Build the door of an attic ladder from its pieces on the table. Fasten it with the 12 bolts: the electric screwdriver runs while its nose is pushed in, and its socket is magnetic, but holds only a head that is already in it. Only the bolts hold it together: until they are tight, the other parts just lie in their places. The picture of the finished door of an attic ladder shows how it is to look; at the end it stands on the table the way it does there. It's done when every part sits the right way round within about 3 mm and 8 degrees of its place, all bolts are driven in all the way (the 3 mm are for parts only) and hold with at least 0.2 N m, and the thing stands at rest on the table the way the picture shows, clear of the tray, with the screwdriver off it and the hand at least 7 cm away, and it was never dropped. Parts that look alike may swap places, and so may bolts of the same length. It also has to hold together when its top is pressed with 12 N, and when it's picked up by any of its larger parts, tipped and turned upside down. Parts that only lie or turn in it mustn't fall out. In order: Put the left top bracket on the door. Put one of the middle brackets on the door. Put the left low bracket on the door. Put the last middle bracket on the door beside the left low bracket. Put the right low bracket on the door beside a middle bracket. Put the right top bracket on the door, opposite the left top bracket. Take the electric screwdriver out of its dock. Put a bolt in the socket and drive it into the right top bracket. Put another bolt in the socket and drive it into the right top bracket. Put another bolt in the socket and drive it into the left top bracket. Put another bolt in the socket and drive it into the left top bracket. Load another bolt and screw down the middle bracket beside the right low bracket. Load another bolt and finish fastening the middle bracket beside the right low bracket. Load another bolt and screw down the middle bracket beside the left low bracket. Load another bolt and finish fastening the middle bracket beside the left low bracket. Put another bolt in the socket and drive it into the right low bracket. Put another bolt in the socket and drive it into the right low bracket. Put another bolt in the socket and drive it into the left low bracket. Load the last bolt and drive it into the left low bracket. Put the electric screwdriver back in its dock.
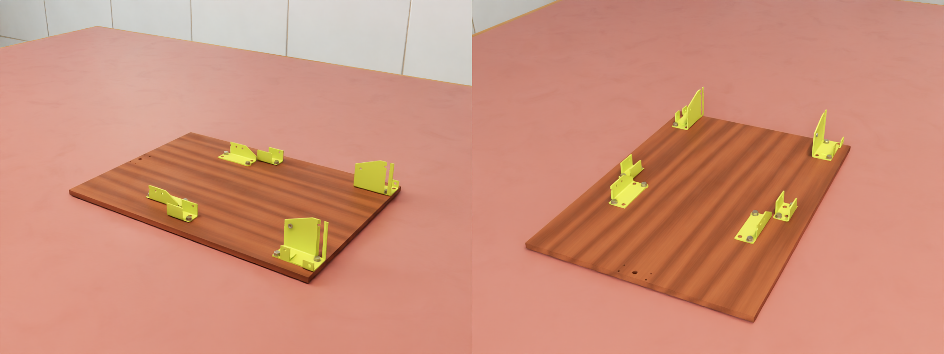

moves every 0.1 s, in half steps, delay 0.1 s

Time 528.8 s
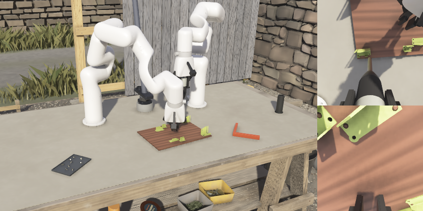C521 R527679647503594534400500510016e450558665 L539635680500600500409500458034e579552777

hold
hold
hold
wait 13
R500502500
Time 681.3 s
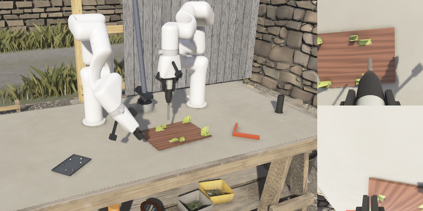C521 R489665597559578521451514586002e427552662 L517622630499600500409499459034e556553729

R576508565529508477500
R573516563527506480500
R565516556522506485500
R554510548515504490500
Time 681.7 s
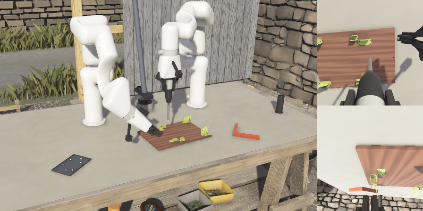C521 R505667610571563532457503590002e431554658 L517622630499600500409499459034e556553729

R540504536
R529498523
R516498513500500500500
R505498503
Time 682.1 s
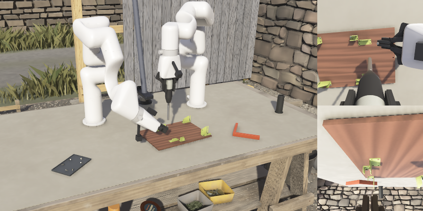C521 R513667617574559533459500591002e432554658 L517622630499600500409499459034e556553729

hold
hold
R498500499
hold
hold
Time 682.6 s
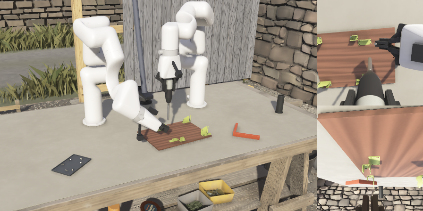C521 R514667617574559533459500591002e432554658 L517622630499600500409499459034e556553729

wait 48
R501500503 L500498500500502500500
R501498510 L500498500500510500500
R500496521 L500498500500522500500
R500494532 L500498500500536500500
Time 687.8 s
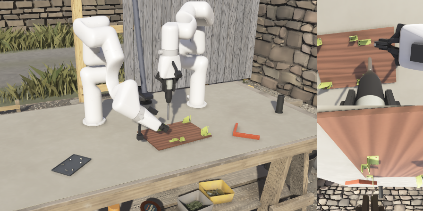C521 R514667619574559533459500591002e432554660 L517622630499600500406499466034e556553729

R500494541 L500498500500546500500
R501494539 L500498500500550500500
R498494529 L500498500500546500500
R498496517 L501498498500536500500
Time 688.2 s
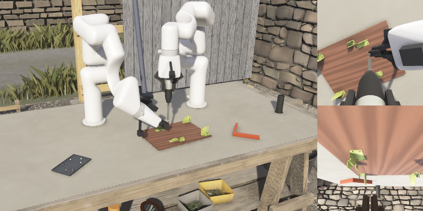C521 R514666626574559533459500591002e430552665 L517622629500600500400500498034e556553729

R500498509 L500498500500524500500
R500498504
hold
L500498500500500500500
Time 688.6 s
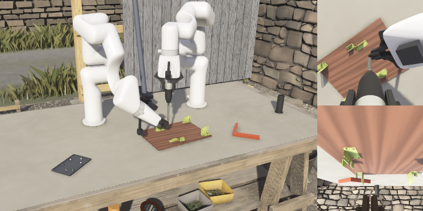C521 R513665628574559533459500591002e430551666 L517622629500600500400500509034e556553729

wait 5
R500498500
R501496498
R501494498
hold
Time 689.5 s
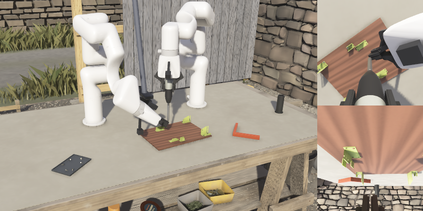C521 R514665627574559533459500591002e430551666 L517622629500600500400500509034e556553729

R500494500
R500494500
hold
hold
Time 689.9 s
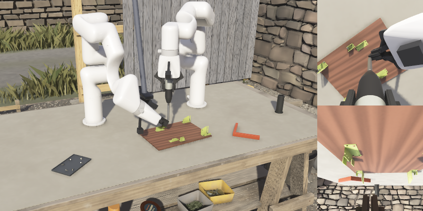C521 R513664627574559533459500591002e430551667 L517622629500600500400500509034e556553729

R500498500
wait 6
R500500500501500498500
hold
hold
hold
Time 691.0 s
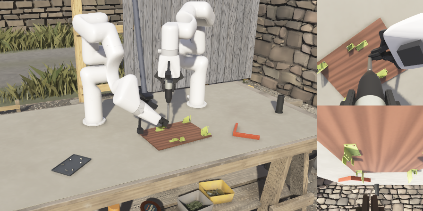C521 R513664628574558534459500591002e430551667 L517622629500600500400500509034e556553729

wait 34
R500500500500500500514
R500500500500500500510
hold
hold
hold
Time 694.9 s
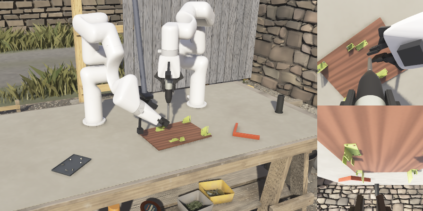C521 R514664627574558534459500591016e430551667 L517622630500600501400500509034e556553729

R496500498
R491498495
R488496493
R487496495
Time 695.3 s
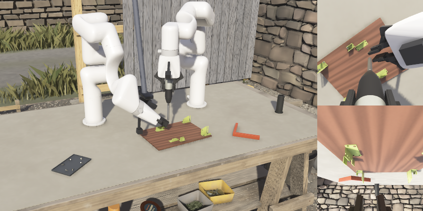C521 R512663627574558533459500591016e429551667 L517622630500600500400500509034e556553729

R489498496498500499500 L502498496
R490498497496498500500 L505498491500496500500
R496500503486492497500 L516498475500488500500
R500500504474486493500 L529498456500480500500
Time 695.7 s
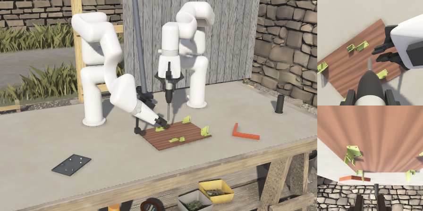C521 R510663626574559532457505590016e428550668 L518622627500600500400500506034e556554727

R503500511463478489500 L544498437499470502500
R505500512453472486500 L550498422499462502500
R503506515447468484500 L555500412500460500500
R504508514445466483500 L555500412500460500500
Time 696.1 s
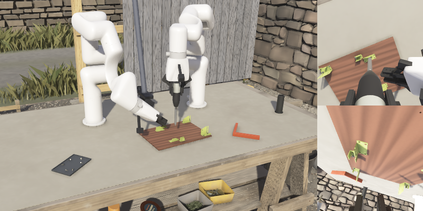C521 R511664629574561527443536574016e428550672 L528622612499600500402499481034e554560716

R504506514444466485500 L550498422498464499500e488548434
R504510514445466488500 L541496438498470499500
R504508514442464489500 L523496458498482499500
R504510514442464489500 L515500476498490499500
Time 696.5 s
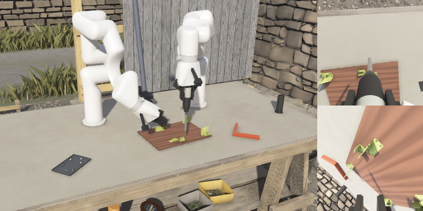C521 R512665631574564521434565537016e427549675 L537622599500600500408500461034e553569704

R505506516441462490500 L507500492
R503506515441462490500 L501500503
R504504514442462493500 L493508526500500500500
R502508513444464494500 L487514545
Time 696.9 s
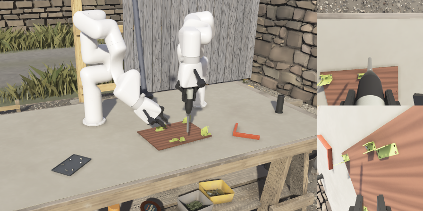C521 R512667634574566513435575489016e427549678 L537623600499600500409500459034e553568705

R506506515444462494500 L486522563
R501508514443462496500 L483532577
R506504515442460498500 L480538582
R505504516444462499500 L481540576
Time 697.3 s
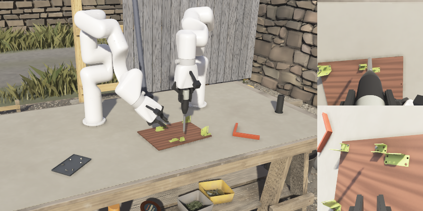C521 R513668637573568506447562443016e427548680 L534630614499600499409499459034e554557719

R504504514443462500500 L488540559
R504506514444462501500 L494540540
R504506514445460504500 L496532520
R504508514447460505500 L498522508
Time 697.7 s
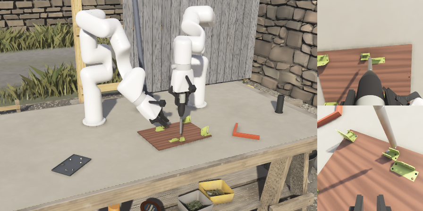C521 R514669640572570499467532411016e427548682 L532638624500600500409499459034e556554726

R505514512452464503500 L497510501
R503522511460470503500
R502532505471480502500 L500500500
R503538504483488502500
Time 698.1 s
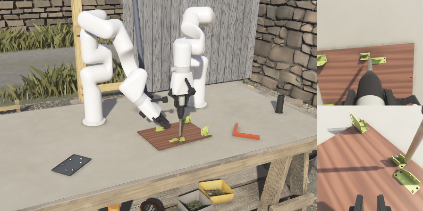C521 R514673642571570493487503401016e430549678 L532640624500600500409499459034e556554726

R499538502492494502500
R500524500
R500514500
hold
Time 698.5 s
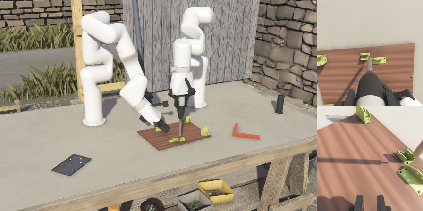C521 R514679642570571493490500401016e434551673 L532640624500600500409499459034e556554726

hold
hold
hold
hold
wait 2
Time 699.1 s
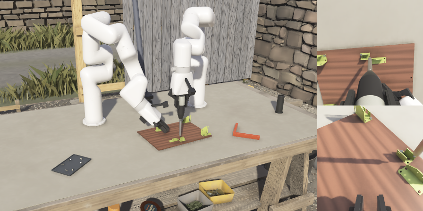C521 R514679642570571493490500401016e434551673 L532640624500600500409499459034e556554726

hold
hold
hold
hold
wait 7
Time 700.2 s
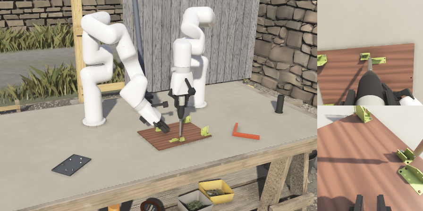C521 R514679642570571493490500401016e434551673 L532640624500600500409499459034e556554726

hold
hold
hold
hold
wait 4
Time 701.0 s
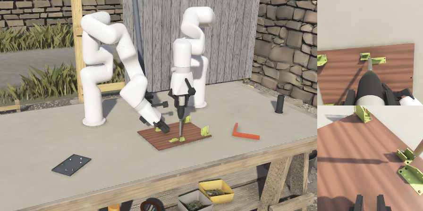C521 R514679642570571493490500401016e434551673 L532640624500600500409499459034e556554726

hold
hold
hold
hold
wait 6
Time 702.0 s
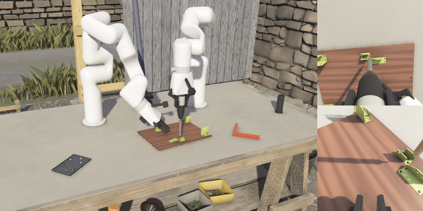C521 R514679642570571493490500401016e434551673 L532640624500600500409499459034e556554726

hold
hold
hold
hold
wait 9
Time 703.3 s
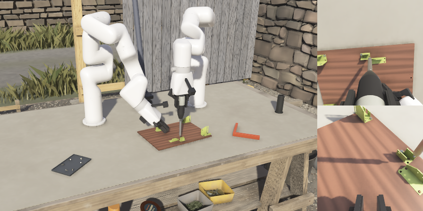C521 R514679642570571493490500401016e434551673 L532640624500600500409499459034e556554726

hold
hold
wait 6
R500504500 L500502500
R500512500 L502510501
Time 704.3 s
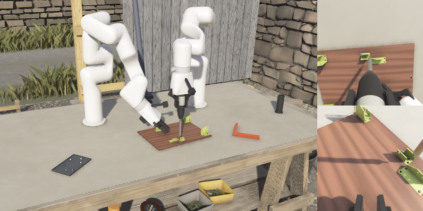C521 R514679642570571493490500401016e434551672 L532640624500600500409499459034e556554726

R500514500 L501518503
R501510498 L501520503
R501506498 L499512502
R500506500 L501508503
